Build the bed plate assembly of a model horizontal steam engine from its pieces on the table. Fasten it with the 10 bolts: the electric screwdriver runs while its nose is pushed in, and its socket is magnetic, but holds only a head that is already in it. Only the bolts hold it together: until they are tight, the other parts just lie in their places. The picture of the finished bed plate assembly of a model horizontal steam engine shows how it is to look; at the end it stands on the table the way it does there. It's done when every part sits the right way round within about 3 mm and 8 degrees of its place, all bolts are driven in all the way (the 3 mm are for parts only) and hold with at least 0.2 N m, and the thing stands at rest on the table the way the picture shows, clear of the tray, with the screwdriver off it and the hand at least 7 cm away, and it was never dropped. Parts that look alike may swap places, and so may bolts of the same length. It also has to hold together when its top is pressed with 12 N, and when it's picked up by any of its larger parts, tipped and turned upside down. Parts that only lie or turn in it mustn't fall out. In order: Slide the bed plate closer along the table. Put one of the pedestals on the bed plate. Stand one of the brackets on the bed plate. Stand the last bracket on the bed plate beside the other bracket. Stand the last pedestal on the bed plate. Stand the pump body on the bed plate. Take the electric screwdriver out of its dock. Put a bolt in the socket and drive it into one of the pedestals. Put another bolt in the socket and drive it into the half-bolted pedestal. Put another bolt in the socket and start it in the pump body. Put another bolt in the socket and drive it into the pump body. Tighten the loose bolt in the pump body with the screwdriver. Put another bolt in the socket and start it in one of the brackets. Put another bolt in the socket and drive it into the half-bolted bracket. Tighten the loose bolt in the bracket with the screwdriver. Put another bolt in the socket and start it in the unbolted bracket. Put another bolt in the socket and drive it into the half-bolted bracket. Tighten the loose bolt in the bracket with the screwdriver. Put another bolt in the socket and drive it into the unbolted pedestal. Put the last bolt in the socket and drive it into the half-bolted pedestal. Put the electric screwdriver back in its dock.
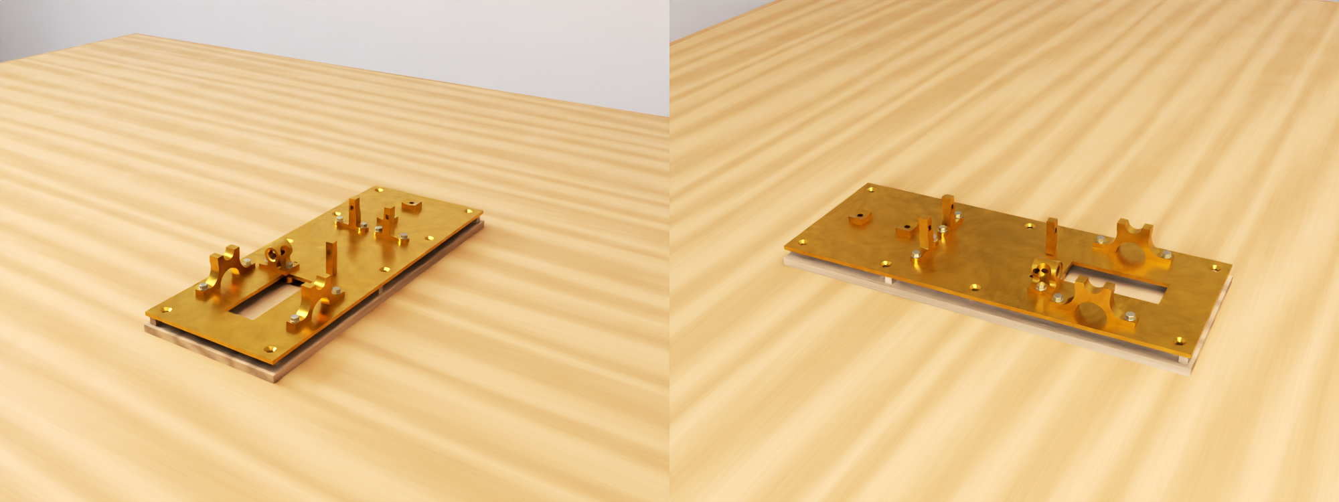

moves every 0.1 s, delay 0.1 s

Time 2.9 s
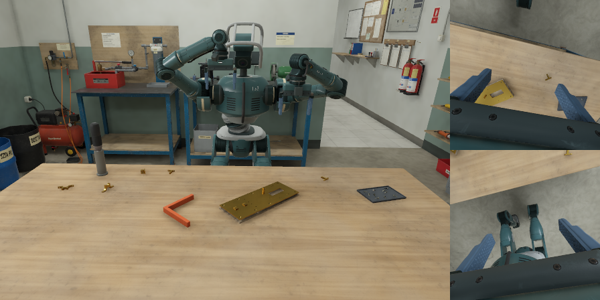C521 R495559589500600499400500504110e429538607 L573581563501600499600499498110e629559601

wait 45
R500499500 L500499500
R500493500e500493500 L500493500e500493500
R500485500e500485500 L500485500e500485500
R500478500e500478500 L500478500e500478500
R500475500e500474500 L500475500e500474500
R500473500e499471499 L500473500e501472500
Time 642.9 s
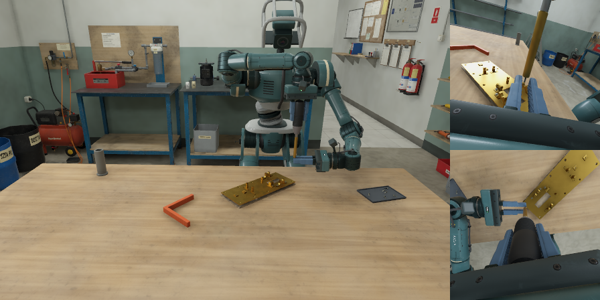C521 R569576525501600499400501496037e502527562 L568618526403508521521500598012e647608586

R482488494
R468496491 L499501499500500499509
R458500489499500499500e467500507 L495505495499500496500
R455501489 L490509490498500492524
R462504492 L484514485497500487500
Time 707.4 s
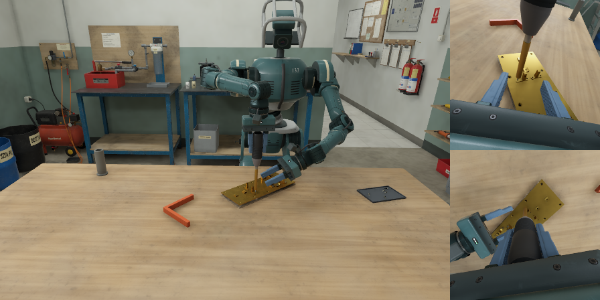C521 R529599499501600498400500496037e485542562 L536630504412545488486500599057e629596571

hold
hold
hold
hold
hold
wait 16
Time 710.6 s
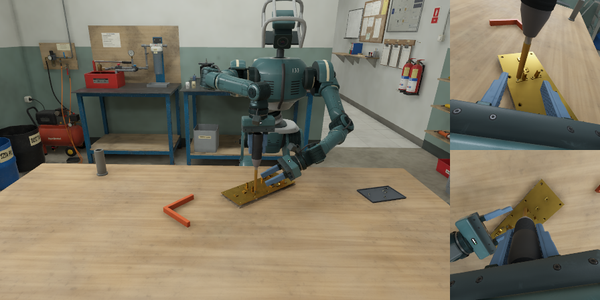C521 R529601499501600498400500496037e484543562 L536630504412545488486500599057e629596571

R500501500
R499502500
R499503500
hold
R500502500
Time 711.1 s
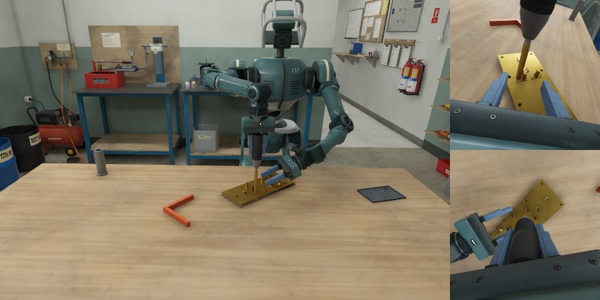C521 R529601499501600498400501496037e484543562 L536630504412545488486500599057e629596571

hold
hold
L500500500
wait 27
R499499500
R499496500
hold
hold
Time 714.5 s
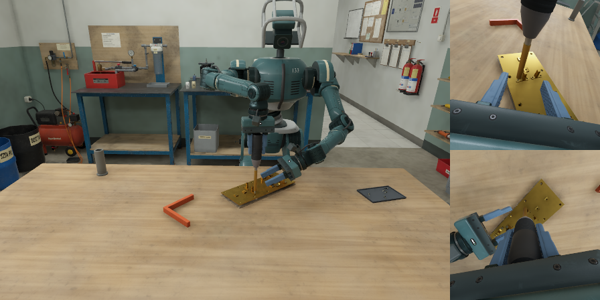C521 R529601499501600498400500496037e484543562 L536630504412545488486500599057e629596571

hold
R501499500
R500500500
R500501500
R500501500
R500502500
hold
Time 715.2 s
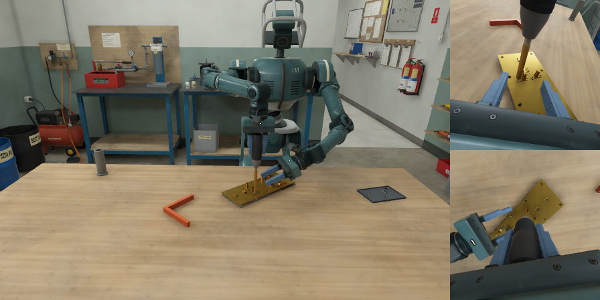C521 R529601499500600498400500496037e484543562 L536630504412545488486500599057e629596571

hold
hold
hold
hold
hold
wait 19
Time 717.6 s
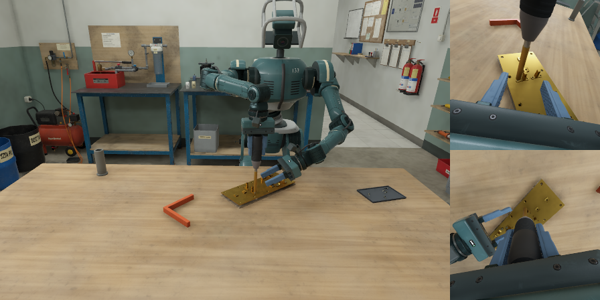C521 R529602499500600498400500496037e484543562 L536630504412545488486500599057e629596571

hold
hold
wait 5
R500496500
R500494501
R501495501
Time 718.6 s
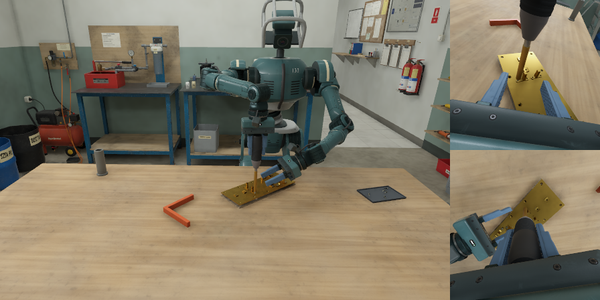C521 R529601499501600498400500496037e484543562 L536630504412545488486500599057e629596571

hold
hold
R500500500
R500501500
R500501500
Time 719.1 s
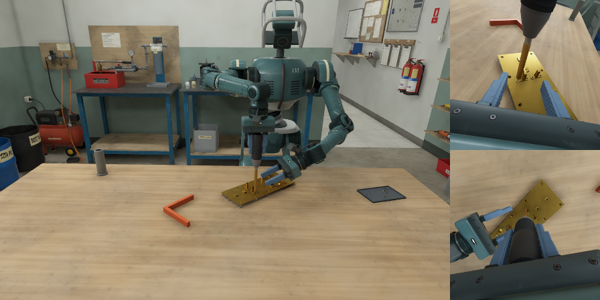C521 R529601499501600498400500496037e484543562 L536630504412545488486500599057e629596571

R500501500
R500502500
hold
hold
R500502500
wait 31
R500501500
R499498500
R499496499
hold
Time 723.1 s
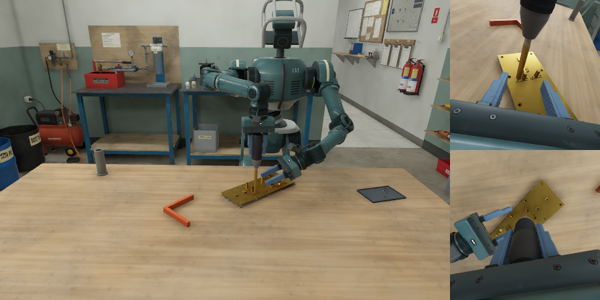C521 R529601499500600498400500496037e484543562 L536630504412545488486500599057e629596571

R501496500
R501498500
R500500500
R500502500
R500502500
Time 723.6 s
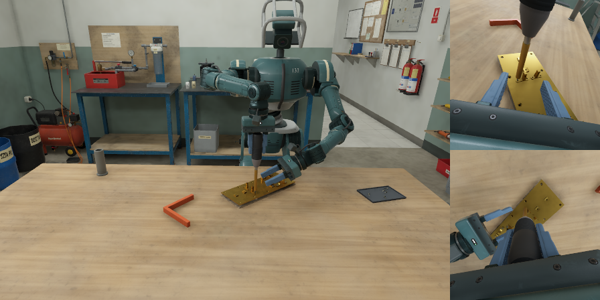C521 R529601499501600498400500496037e484543562 L536630504412545488486500599057e629596571

R500502501
R500501501
hold
R500499500
hold
hold
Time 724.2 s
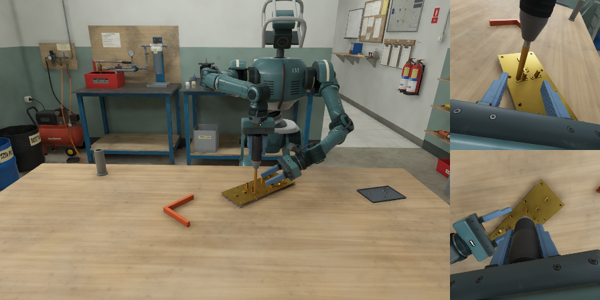C521 R529602499501600498400500496037e484544562 L536630504412545488486500599057e629596571

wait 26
R500500501
hold
R500501501
hold
hold
R500500500
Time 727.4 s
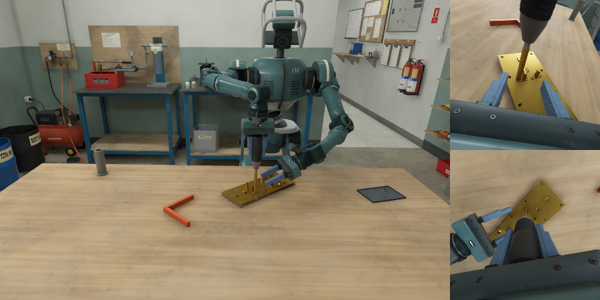C521 R529602499501600498400500496037e484544562 L536630504412545488486500599057e629596571

hold
hold
hold
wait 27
R501502500
R501504500
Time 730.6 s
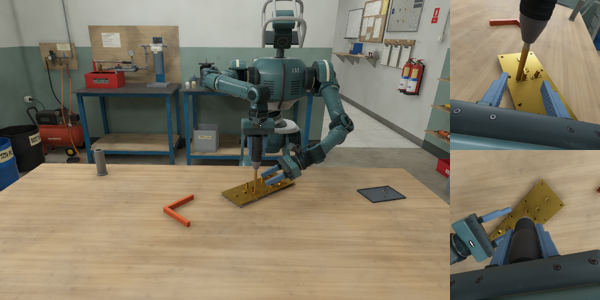C521 R529602499500600498400500496037e484544562 L536630504412545488486500599057e629596571

R500506500
R500506500
R500506500
hold
hold
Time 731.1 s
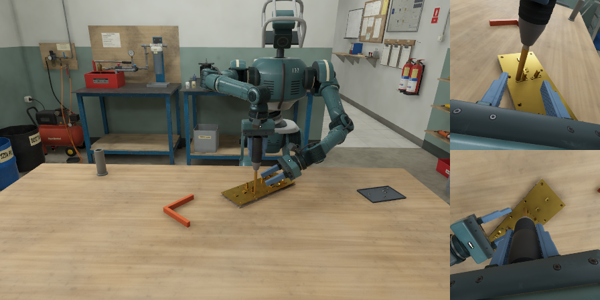C521 R529603499500600498400500496037e484544562 L536630504412545488486500599057e629596571

hold
hold
hold
R500503500
R500500500
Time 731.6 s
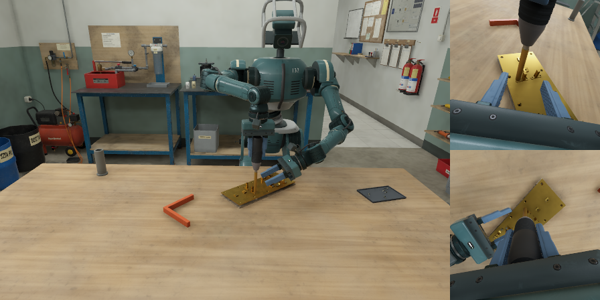C521 R529603499500600498400500496037e484544562 L536630504412545488486500599057e629596571

R500499500
R500499500
hold
hold
hold
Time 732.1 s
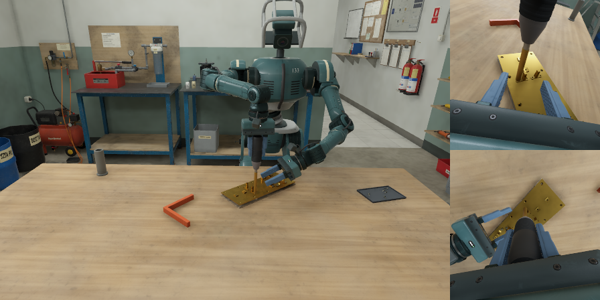C521 R529603499500600498400500496037e484544562 L536630504412545488486500599057e629596571

hold
hold
hold
hold
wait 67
L500500500500500500495
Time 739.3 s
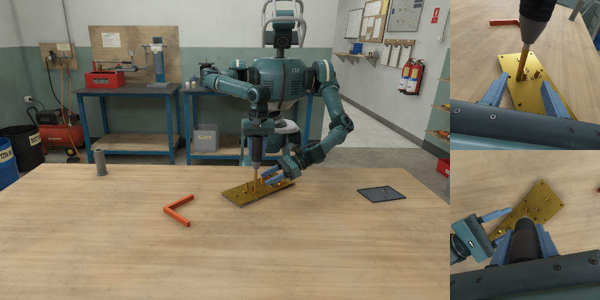C521 R529603499500600498400500496037e484544562 L536630504412545488486500599057e629596571

L503500500500497499500
L507500500501493498500
L513500499502488496500
L518499499502483495497
L522498500502480495507e532495504
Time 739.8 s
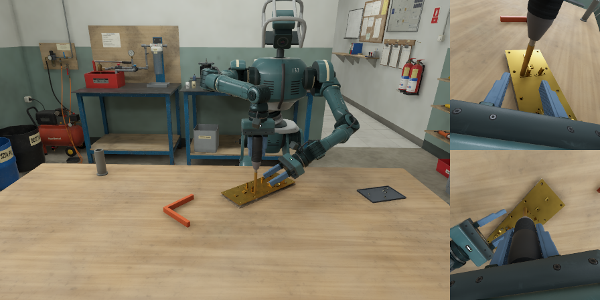C521 R529603499500600498400500496037e484544562 L540629504416549476472499596049e635596572

L523498501503479495500e525502508
L524497501504478494496
L527498501505475494500
L531498500506472494496
L533499499506470494500
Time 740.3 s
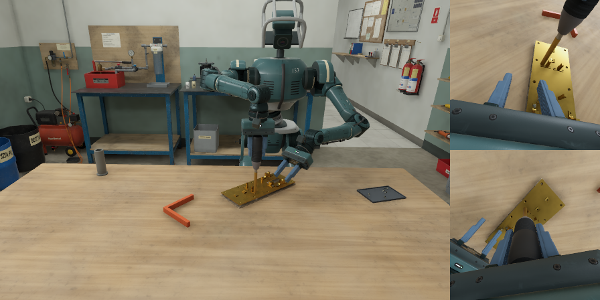C521 R529603499500600498400500496037e484544562 L556628505442561446431498572041e649599578

R500498500 L534498498507470494496
R500490500 L534499499508470495500
R500478500 L534500500508470496496
R500465500 L533499502509470497500e495495494
R501459501 L533499502510470498496e499482485
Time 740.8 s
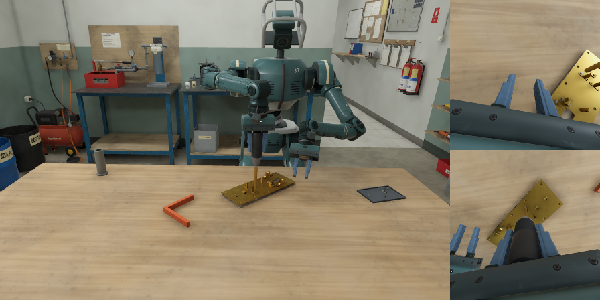C521 R529597499501600498400501496037e484542562 L572627505478572434404498529033e647603580

R502456502 L534499500509470498500e502475481
R505457505 L533500501509470499496e502473482
R519469514 L533500502510470501500e502473484
R535485523 L533500502509471502496e503474486
R543495527 L533501501509471503500e505474488
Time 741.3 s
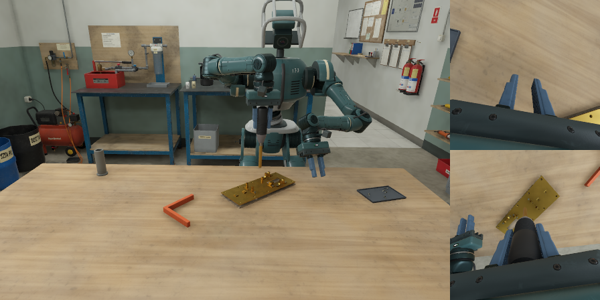C521 R537577505500600498400500496037e487532564 L592627506516584448405498468021e648588570

R544498528 L534502501508471504493e506476490
R545500528e518493498 L533501502508470505500
R546501526 L532500502507471506500
R541500524 L532499501506471506500e505496501
R534499522500500500500 L533500501506471507496e509489500
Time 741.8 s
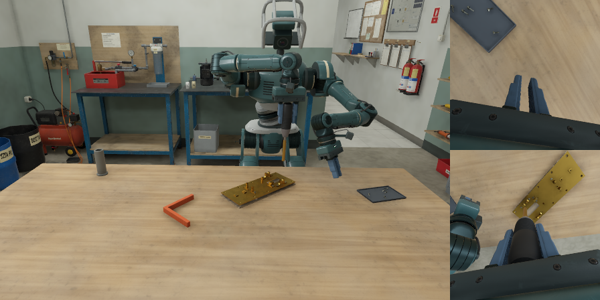C521 R561578520500600498400500496037e497529562 L610627507529592474438498422014e651581568

R524499516 L532501501505471508500
R516499510 L532503500504471508500
R508498505 L533504499503471508500
L533503499502471508500
R500499500 L534503500500471508500
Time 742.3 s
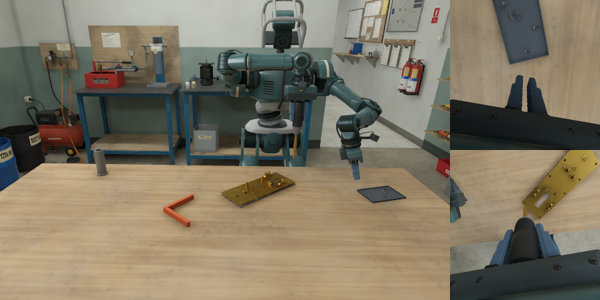C521 R569577525500600498400500496037e502528562 L628628506522597496489498401009e657580570

L534505501499471508500
L535507501499471509500
L534508501498472509500
L532511501497473508500
L528512500497474507500
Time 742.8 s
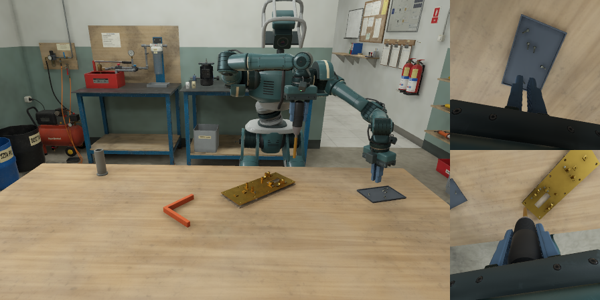C521 R569578525500600498400500496037e502528562 L646632507506600501543498410009e666582577

L523513501497478506500
L518513502497483504500
L510513502498490502500
L503513501
L500508500500499500500
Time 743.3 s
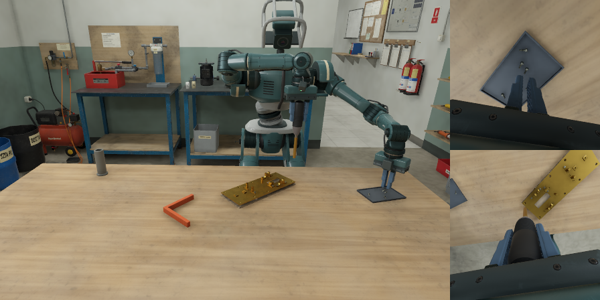C521 R569578525500600498400500496037e502528562 L655640507500600498566499425009e670585581

hold
hold
hold
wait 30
L500502500
L499506500
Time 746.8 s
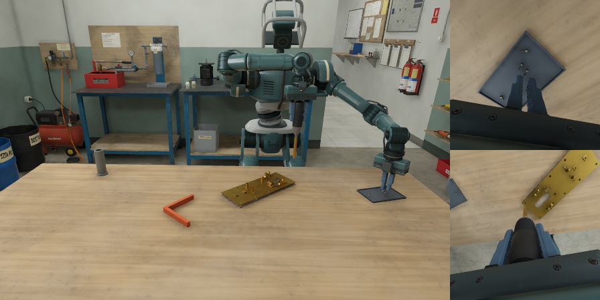C521 R569578525500600498400500496037e502528562 L654640507500600498566499425009e669585581

L499509501
L500509501
L500508500
L500506500
L501504500
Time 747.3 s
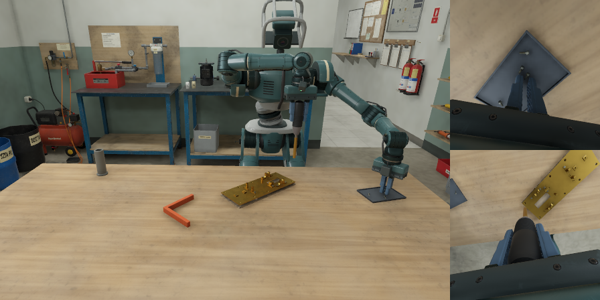C521 R569578525500600498400500496037e502528562 L654645507500600498566499425009e668587581

hold
hold
L500500500500500500497
hold
L500500500500500500497
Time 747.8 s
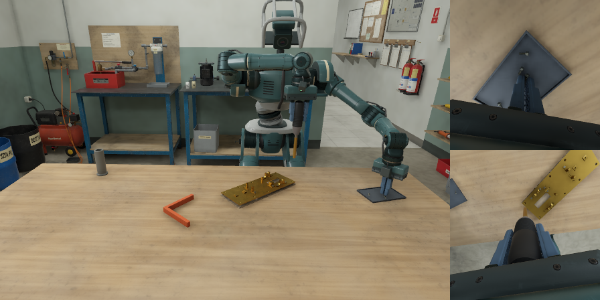C521 R569578525500600498400500496037e502528562 L654645507500600498566499425003e668587581

hold
hold
hold
hold
hold
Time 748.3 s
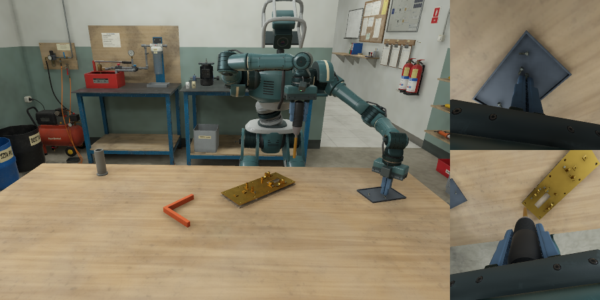C521 R569578525500600498400500496037e502528562 L654645507500600498566499425002e668587581

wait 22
L500499500
L500492500
L499482500500501499500
L494473502501508497500
L488467503503516495500
L483461503504522493500
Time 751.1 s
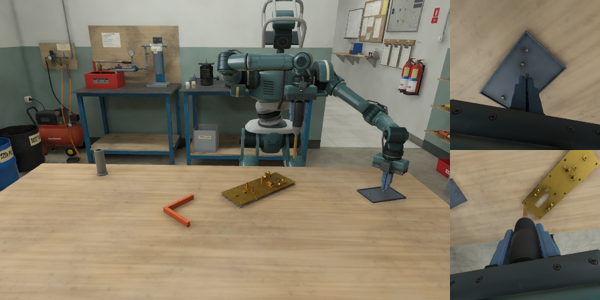C521 R569578525500600498400500496037e502528562 L652636508503600499560498420002e669583580

L481458504504527492500
L481461506504528491500
L481466507503528491500e499477490
L480473505502529490500e501471491
L479478504501529490500e500470491
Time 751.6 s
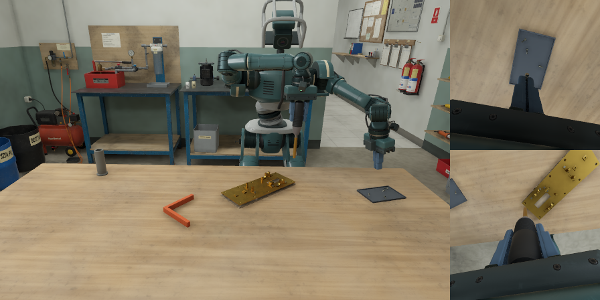C521 R569578525500600498400500496037e502528562 L642616510520598499512497401002e668571574

L479483504500529490500
L480486504499529490500
L480489504497528491500
L480490504496528491500
L480492504495529492500
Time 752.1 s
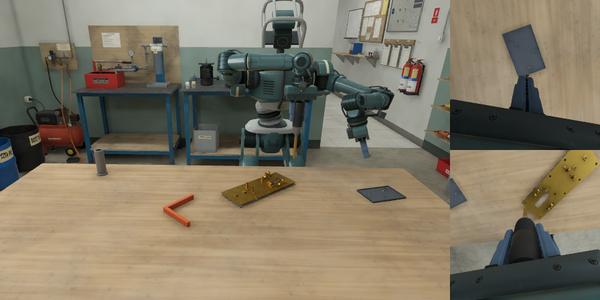C521 R569578525500600498400500496037e502528562 L631608513533592481457498410002e668565572

L480495504494529492500e506493503
L481496504493529493500
L481496503493529494500
L481497504492529495500
L480498505491529495500
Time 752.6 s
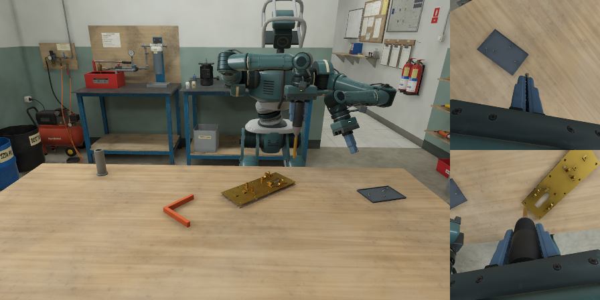C521 R569578525500600498400500496037e502528562 L620605515527583452415498447002e672562575

L480499505490529496500
L479500505490529498500
L479501505490529499500
L478502506490529500500
L478503505490528501500
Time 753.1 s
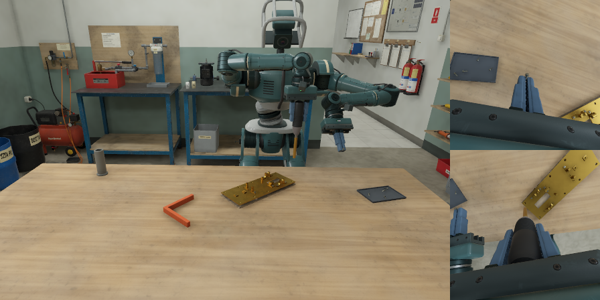C521 R569578525500600498400500496037e502528562 L609605518498571429400498501002e681564583

L479504504490529502500
L480504503491529504500
L481503503491529505500
L481505504491529506500
L480507505492529506500
